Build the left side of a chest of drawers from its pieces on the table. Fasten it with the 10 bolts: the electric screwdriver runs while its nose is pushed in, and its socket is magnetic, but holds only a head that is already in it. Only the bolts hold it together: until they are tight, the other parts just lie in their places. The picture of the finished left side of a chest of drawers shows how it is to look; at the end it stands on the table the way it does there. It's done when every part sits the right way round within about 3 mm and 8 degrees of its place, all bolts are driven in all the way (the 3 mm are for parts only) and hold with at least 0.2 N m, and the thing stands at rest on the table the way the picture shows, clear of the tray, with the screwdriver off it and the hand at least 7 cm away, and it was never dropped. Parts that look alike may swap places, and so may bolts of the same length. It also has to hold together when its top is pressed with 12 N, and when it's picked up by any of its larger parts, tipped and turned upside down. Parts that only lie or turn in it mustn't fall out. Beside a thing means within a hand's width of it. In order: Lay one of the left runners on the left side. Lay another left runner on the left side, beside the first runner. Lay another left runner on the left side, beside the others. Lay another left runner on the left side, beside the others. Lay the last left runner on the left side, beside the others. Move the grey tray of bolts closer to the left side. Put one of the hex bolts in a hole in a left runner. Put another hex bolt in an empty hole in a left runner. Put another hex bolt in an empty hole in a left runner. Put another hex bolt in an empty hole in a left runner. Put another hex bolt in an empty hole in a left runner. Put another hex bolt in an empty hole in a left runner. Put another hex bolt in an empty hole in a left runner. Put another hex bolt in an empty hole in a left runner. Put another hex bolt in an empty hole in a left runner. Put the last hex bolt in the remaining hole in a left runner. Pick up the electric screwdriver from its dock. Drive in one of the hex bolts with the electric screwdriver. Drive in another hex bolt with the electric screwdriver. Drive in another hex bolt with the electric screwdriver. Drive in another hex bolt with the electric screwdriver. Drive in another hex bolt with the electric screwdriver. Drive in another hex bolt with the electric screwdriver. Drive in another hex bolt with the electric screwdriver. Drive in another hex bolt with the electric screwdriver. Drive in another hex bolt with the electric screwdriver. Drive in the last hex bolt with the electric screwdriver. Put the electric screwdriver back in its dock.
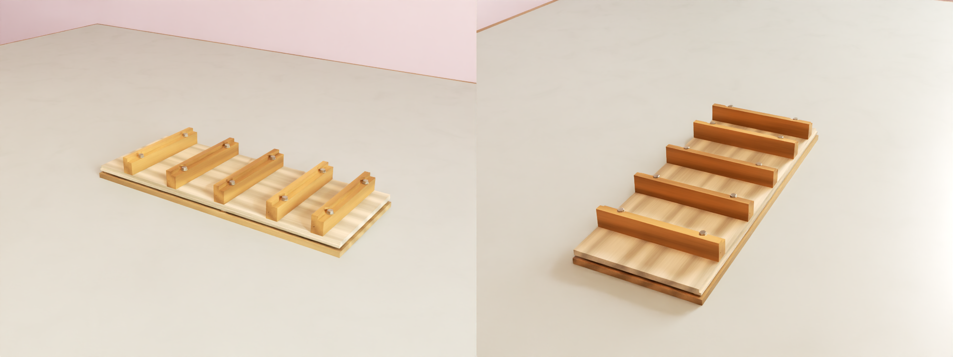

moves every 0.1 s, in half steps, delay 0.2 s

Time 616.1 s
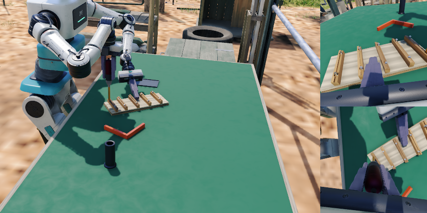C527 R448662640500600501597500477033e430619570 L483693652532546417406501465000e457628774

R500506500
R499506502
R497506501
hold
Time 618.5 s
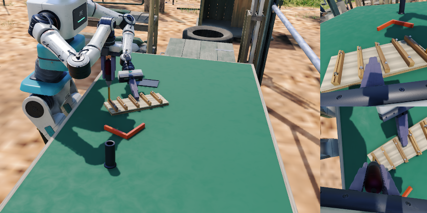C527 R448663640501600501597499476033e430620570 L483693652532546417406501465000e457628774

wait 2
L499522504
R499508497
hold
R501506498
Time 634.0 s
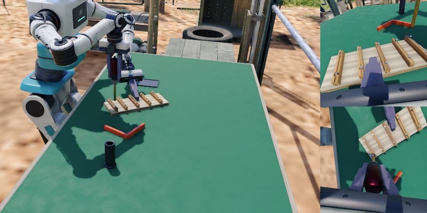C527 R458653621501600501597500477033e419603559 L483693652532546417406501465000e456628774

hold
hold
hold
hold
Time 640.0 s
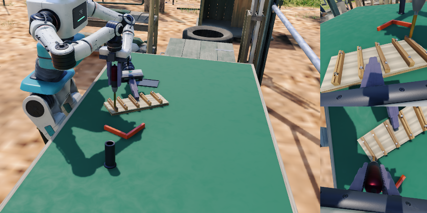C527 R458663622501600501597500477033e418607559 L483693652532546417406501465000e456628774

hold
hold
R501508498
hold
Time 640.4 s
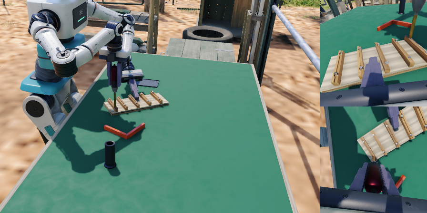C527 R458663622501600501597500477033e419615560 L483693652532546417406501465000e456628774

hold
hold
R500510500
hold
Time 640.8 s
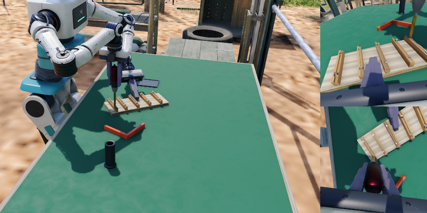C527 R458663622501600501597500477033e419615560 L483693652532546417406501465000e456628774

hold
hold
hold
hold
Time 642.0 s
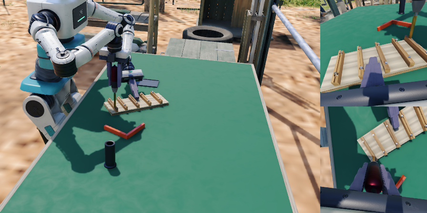C527 R458663622501600501597500477033e419615560 L483693652532546417406501465000e456628774

hold
hold
hold
R501510498
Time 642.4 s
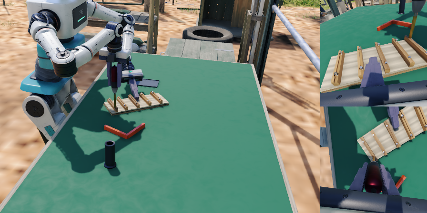C527 R458663622501600500597499477033e419615560 L483693652532546417406501465000e456628774

hold
hold
hold
hold
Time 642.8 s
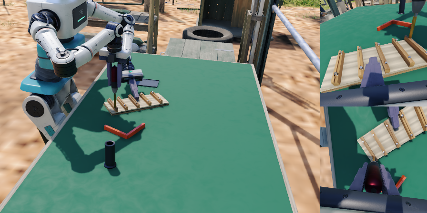C527 R458664622501600501597500477033e418615560 L483693652532546417406501465000e456628774

hold
R501510498
hold
hold
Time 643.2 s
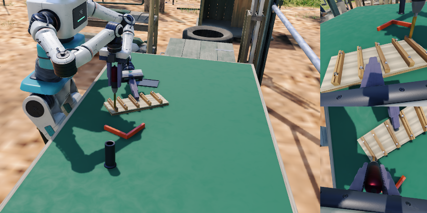C527 R458664622501600501597500477033e418615560 L483693652532546417406501465000e456628774

hold
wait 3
Re497528508
hold
hold
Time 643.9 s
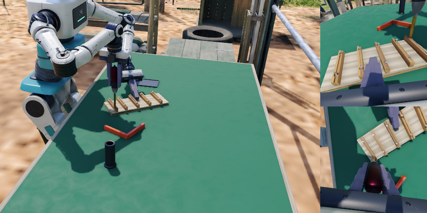C527 R458664622501600501597500477033e418615560 L483693652532546417406501465000e456628774

hold
hold
hold
hold
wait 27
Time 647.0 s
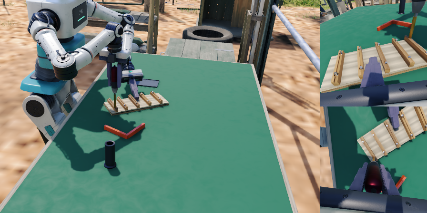C527 R458664622501600501597500477033e418618561 L483693652532546417406501465000e456628774

hold
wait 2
R500506500
R500502500e501490496
R502498501
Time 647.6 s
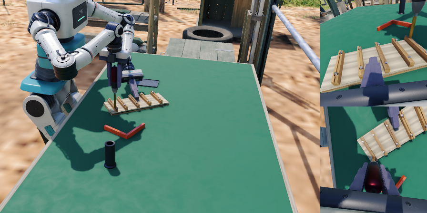C527 R458664622501600501597500477033e418618561 L483693652532546417406501465000e456628774

R502494501e501482496
R502490501
R500484500e501478496
R500480500
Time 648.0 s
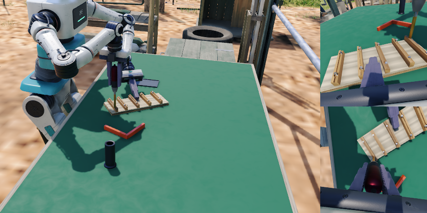C527 R458663622500600500597500477033e419616561 L483693652531546417406501465000e456628774

R503482499e502478497
R504482501
R508482503e509480501
R522484510e519474508
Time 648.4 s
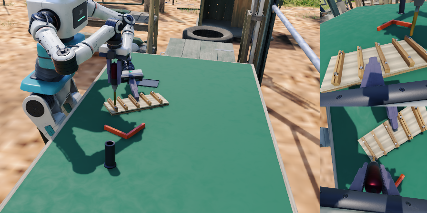C527 R458659622501600500597500477033e419611560 L483693652532546417406501465000e456628774

R537482517e529470517
R540484520e531470518
R537488517
R528490512
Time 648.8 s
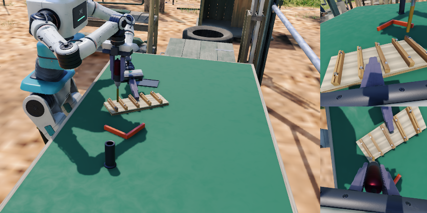C527 R462655624500600500597500477033e424606562 L483693652532546417406501465000e456628774

R520492506
L498520506
hold
hold
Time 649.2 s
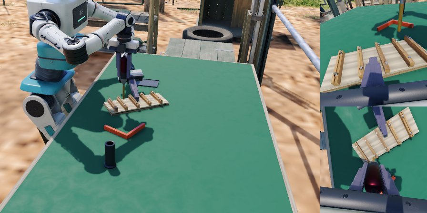C527 R468653627500600500597500477033e428603566 L483693652531546417406501465000e456628774

L498522503
hold
R503500499
hold
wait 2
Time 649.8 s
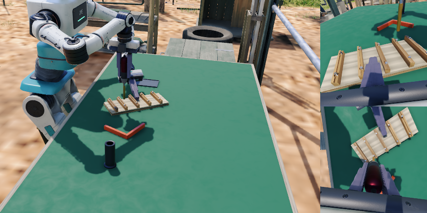C527 R468653627501600501597500477033e428603566 L483693652532546417406501465000e456628774

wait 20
R502504501
R502512501
R502522501
R502526501
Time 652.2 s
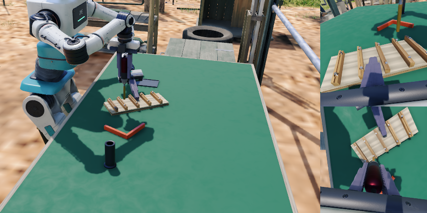C527 R469654627501600500597500477033e428604566 L483693652532546417406501465000e456628774

R502522501
R502514501
R502506501
hold
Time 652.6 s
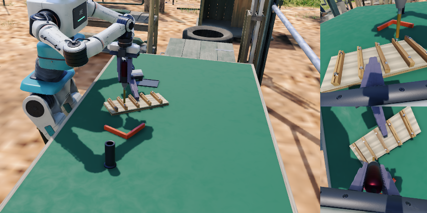C527 R469659628500600500597500477033e428606566 L483693652532546417406501465000e456628774

R501500498
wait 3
R503500499
R503504499
R503506499
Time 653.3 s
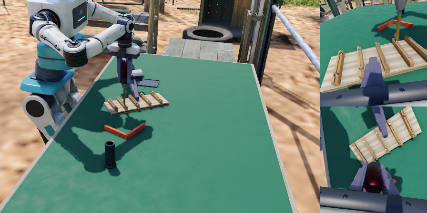C527 R469660628501600501597500477033e428606566 L483693652532546417406501465000e456628774

R500506500
R500504500
R500506500
R501508498
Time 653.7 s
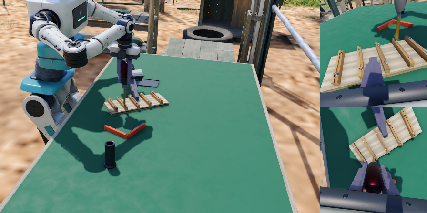C527 R469661628501600501597499477033e428607566 L483693652532546417406501465000e456628774

R501508498
R503506499
hold
R500508500
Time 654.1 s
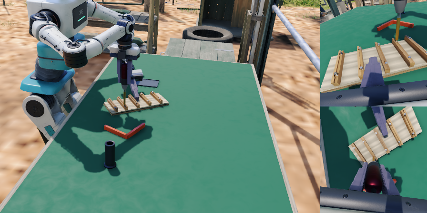C527 R469661628501600501597499477033e428607566 L483693652532546417406501465000e456628774

R500508500
hold
R501508498
hold
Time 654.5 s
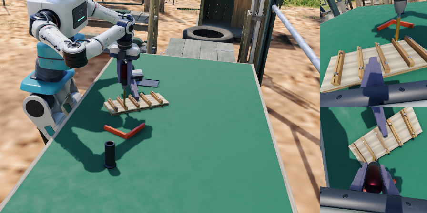C527 R469662628501600500597499477033e428607566 L483693652532546417406501465000e456628774

R501510498
hold
hold
hold
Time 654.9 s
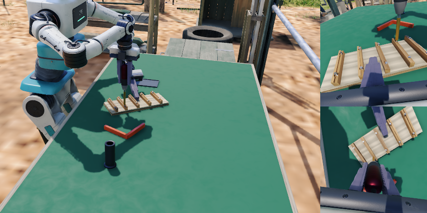C527 R469662628501600501597499477033e428607566 L483693652532546417406501465000e456628774

hold
R500510500
hold
hold
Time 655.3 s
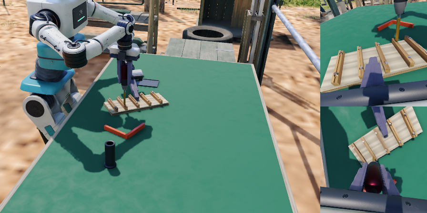C527 R469662628501600501597499477033e428607566 L483693652532546417406501465000e456628774

R501508498
hold
hold
R501510498
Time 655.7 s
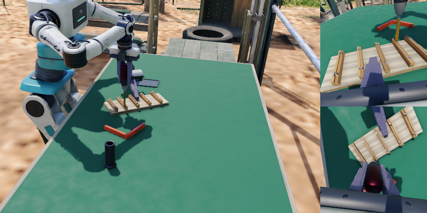C527 R469662628501600501597499477033e428608566 L483693652532546417406501465000e456628774

hold
hold
hold
hold
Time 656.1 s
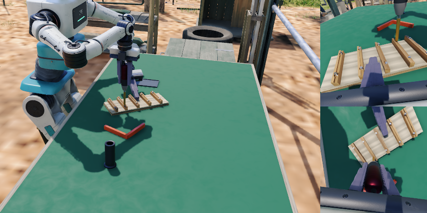C527 R469663628501600501597499477033e428608566 L483693652532546417406501465000e456628774

hold
hold
hold
hold
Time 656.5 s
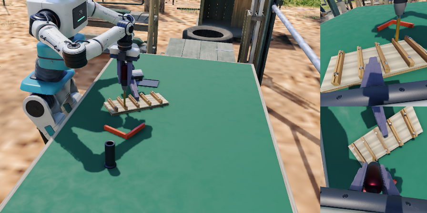C527 R469663628501600501597499477033e428608566 L483693652532546417406501465000e456628774

hold
hold
Re499542509
hold
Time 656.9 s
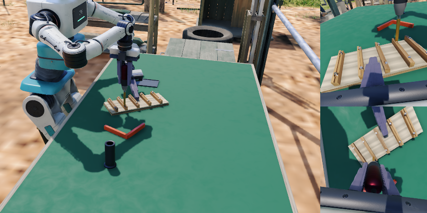C527 R469663628501600501597499477033e428608566 L483693652532546417406501465000e456628774

R501510498
R501510498
hold
hold
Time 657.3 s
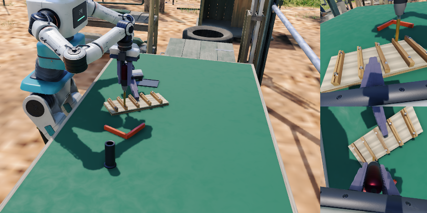C527 R469663628501600501597499477033e427613567 L483693652532546417406501465000e456628774

hold
R500510500
hold
hold
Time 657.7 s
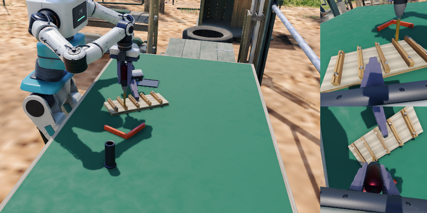C527 R469663628501600501597499477033e427613567 L483693652532546417406501465000e456628774

R501510498
hold
hold
hold
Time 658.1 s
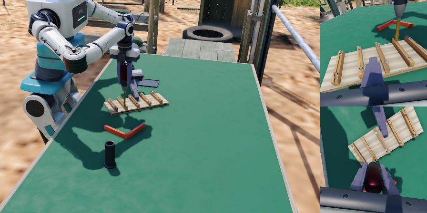C527 R469663628501600501597499477033e427613567 L483693652532546417406501465000e456628774

R500510500
hold
R501512498
hold
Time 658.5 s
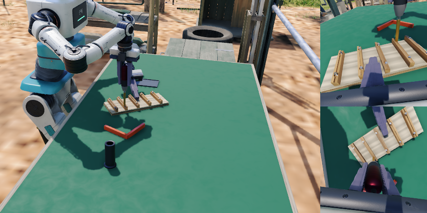C527 R469663628501600501597499477033e427613567 L483693652532546417406501465000e456628774

R501510498
hold
hold
hold
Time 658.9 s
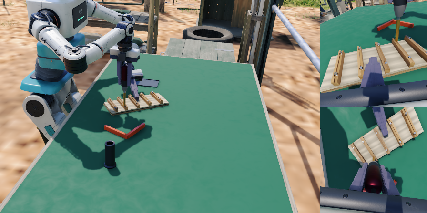C527 R469664628501600501597499477033e427613567 L483693652532546417406501465000e456628774

hold
R500510500
hold
R501512498
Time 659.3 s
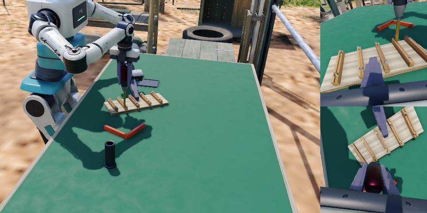C527 R469664628501600501597499477033e427613567 L483693652532546417406501465000e456628774

R501510498
hold
hold
hold
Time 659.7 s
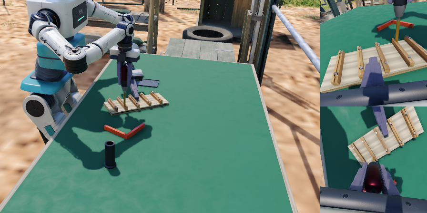C527 R469664628501600501597499477033e427613567 L483693652532546417406501465000e456628774

hold
R500512500
hold
R501510498
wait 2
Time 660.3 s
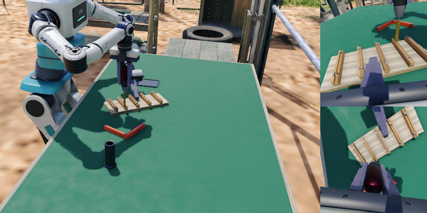C527 R469664628501600500597499477033e427613567 L483693652532546417406501465000e456628774

hold
hold
hold
hold
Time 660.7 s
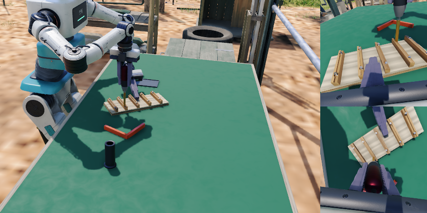C527 R469664628501600501597499477033e427613567 L483693652532546417406501465000e456628774

Re499522504
hold
hold
hold
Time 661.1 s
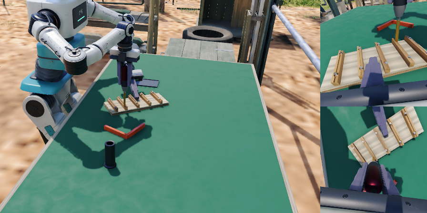C527 R469664628501600501597499477033e427615567 L483693652532546417406501465000e456628774

R500506500
R500502500e499490497
R500498500
R500494500e501482496
R500492500
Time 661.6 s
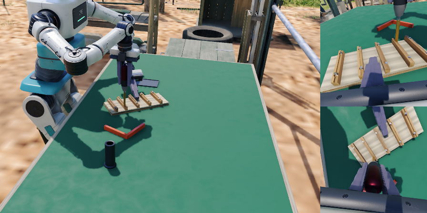C527 R469663628501600500597499477033e428614567 L483693652532546417406501465000e456628774

R500484500e502478497
R500478500 L498520506
R503480499e504476498
R506484502
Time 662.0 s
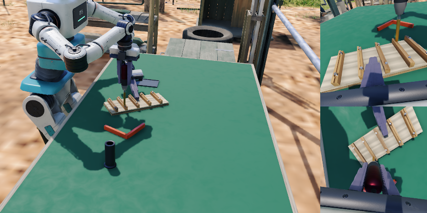C527 R469662628501600500597499477033e428611566 L483693652531546417406501465000e456628774

R509484504
R522486510e516480513
R535486516e524472518
R543486519
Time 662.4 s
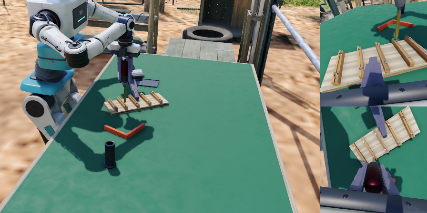C527 R469658628500600501597500477033e429607567 L483693652531546417406500465000e457628774

R544488520 L497522505
R539488517
R528492512
R519494508
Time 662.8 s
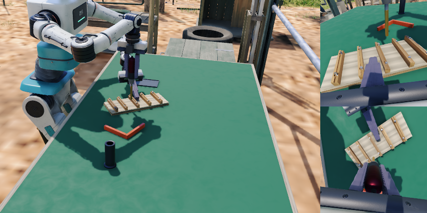C527 R478655632500600501597500477033e435603572 L483693652532546417406501465000e457628774

R514496504
hold
hold
hold
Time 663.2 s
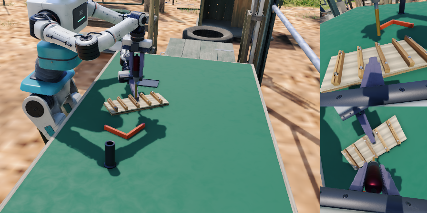C527 R482654634500600500597500477033e438602576 L483693652532546417406501465000e457628775

hold
hold
hold
hold
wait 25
